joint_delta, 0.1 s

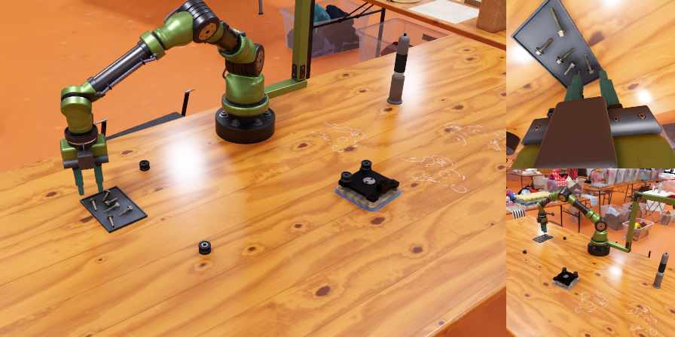R joints 55 50 -38 79 9 73 -99, 94 -499 52, -4 1 -100, -32 -95 0, 31. Camera 1199 -852 815, -68 50 -54, 59 81 1

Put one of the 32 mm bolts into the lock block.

R502497492527544473407503
